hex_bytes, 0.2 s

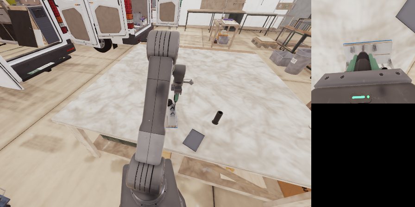R 153 577 680, 1 100 0, -4 0 -100, 32. Base. Camera 736, 0 68 73, 100 0 0

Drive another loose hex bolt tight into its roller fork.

80480181E800800800FFF800800800
